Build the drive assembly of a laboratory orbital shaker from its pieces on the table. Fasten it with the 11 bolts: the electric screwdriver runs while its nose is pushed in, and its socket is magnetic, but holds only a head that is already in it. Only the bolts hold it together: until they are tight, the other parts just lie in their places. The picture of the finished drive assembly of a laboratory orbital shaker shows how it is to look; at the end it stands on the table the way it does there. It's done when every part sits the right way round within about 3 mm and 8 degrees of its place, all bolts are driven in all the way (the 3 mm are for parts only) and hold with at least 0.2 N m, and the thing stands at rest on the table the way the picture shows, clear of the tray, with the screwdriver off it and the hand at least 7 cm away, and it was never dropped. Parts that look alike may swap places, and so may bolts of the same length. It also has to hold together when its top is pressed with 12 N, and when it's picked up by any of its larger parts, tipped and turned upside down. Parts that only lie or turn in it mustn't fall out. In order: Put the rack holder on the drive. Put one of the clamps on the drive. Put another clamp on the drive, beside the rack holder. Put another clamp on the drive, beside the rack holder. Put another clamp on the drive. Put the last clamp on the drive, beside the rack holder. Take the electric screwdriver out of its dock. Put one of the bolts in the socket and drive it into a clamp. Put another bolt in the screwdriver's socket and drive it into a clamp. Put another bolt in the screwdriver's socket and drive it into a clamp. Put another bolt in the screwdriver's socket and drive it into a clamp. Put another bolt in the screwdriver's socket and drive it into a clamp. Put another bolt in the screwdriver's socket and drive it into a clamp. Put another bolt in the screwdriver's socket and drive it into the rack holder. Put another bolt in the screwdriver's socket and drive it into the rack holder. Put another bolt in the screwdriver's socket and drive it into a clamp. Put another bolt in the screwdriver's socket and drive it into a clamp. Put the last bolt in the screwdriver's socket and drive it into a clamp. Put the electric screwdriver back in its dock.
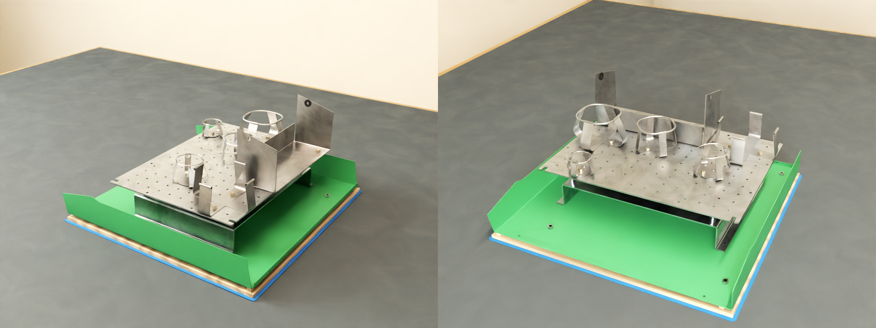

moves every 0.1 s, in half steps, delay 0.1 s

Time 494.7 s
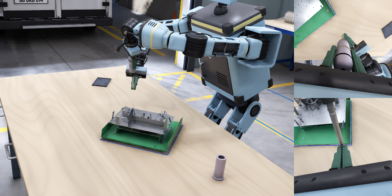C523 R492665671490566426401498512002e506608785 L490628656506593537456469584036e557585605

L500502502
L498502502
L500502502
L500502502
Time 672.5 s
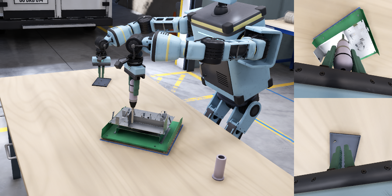C523 R436684761499600503402500478008e504601784 L494638587501600502454499589036e570585582

R480518533508496503500 L500498500
R488524516506498501500
R493526505
R496522501
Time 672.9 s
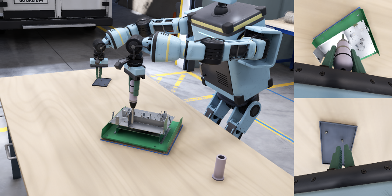C523 R433688765499600507403500476008e503604780 L494638587501600502454499589036e570585582

R498514500
L502496502498500500500
hold
L500498500
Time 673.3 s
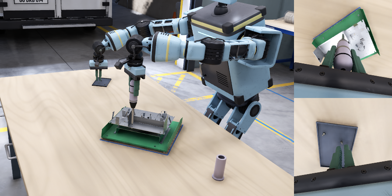C523 R433690765498600507403500476008e503605779 L494638588501600501454500589036e571584582

hold
hold
hold
hold
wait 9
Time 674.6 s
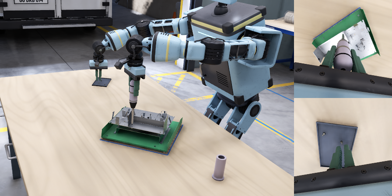C523 R433690765498600507403500476008e503605779 L494638587501600501454500589036e570584582

hold
hold
hold
hold
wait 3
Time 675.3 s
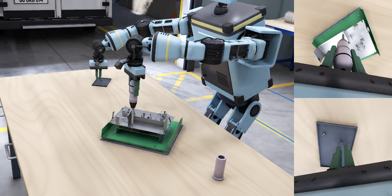C523 R433690765498600507403500476008e503605779 L494638587501600501454500589036e570584582

R500502500
R500506500 L500500498
R502512500 L502504498
R502514502 L502504498
R502514502 L502500498
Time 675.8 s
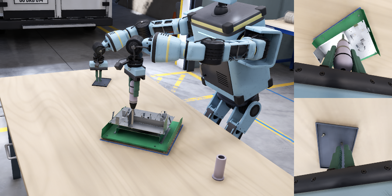C523 R433692765498600507403500476008e502606778 L494639587501600501454500589036e571585581

R502514502 L502500500
R502512502500500500503 L500502500
R500506500500500500503 L500502500
R500500500500500500496 L500502500
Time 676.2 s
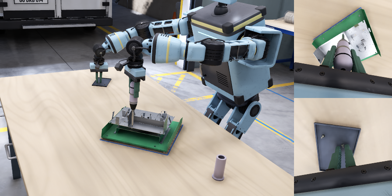C523 R433695765499600507403500476011e502608777 L494639587501600501454500589036e571585581

L500502500
R500500500
R500500498
R499502494
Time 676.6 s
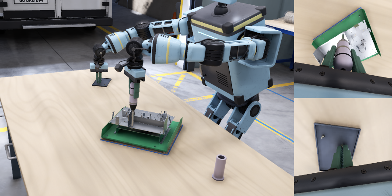C523 R433695765499600507403500476004e502608777 L494640587501600501454500589036e571586581

R499502494
R501504496
R502504498500500500495
hold
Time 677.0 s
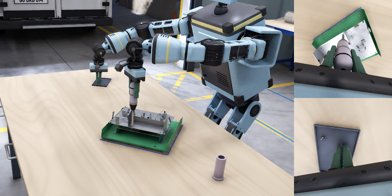C523 R433695765498600507403500476004e502608777 L494640587501600501454500589036e571586581

hold
hold
hold
hold
hold
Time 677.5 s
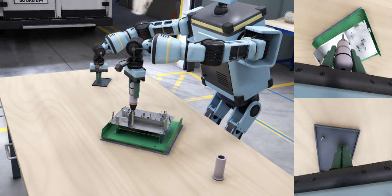C523 R433695765498600507403500476002e502608777 L494640587501600501454500589036e571586581

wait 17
R502502500
R502494500 L500500500
R502486498498500500500 L502504500
R505478493 L502506500
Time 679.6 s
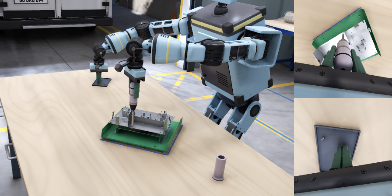C523 R433694764498600507403500476002e503607778 L494640587501600501454500589036e571586581

R514476482494502499500 L502508500
R523482463488504498500 L500514500
R533484443484506498500 L498516502
R545484426480508499500 L498516502
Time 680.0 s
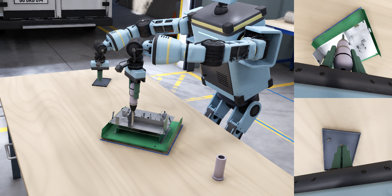C523 R437690759499600501402499478002e504604784 L494641587501600501454499589036e571587581

R551480415478510499500 L500516502
R555476410475510497500e514484528
R554472408473510497500
R554474408473510497500
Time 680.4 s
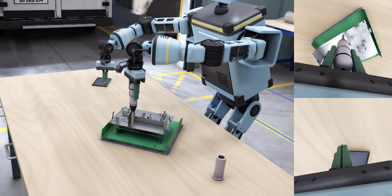C523 R448685740499599484401497485002e508601790 L494642587501600500454500589036e570587582

R558474406473510497500
R560472403473510497500
R560472403471510498500
R557476410473510497500e503498506
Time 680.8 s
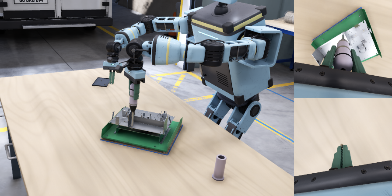C523 R461679720498594466400496494002e510601793 L494642587501600500454500589036e570587582

R555478414473510497500
R553474414473510497500
R553472412473510497500
R555474412473510497500
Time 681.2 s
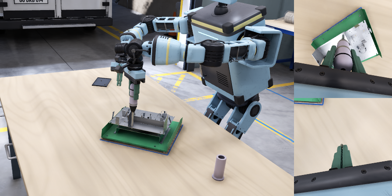C523 R473673701496585448400497503002e510601793 L494642587501600500454500589036e570587581

R555476410473510497500e490506483
R555474410474510499500
R550474419476510499500
R541478432480508499500
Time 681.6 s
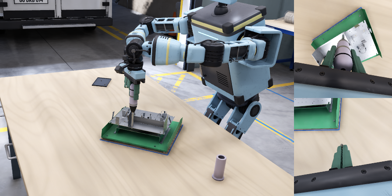C523 R485668682492574433401499510002e507604789 L494642587501600500454500589036e570587581

R531484447486506498500
R521488463490504499500
R511492478494502499500
R505498489
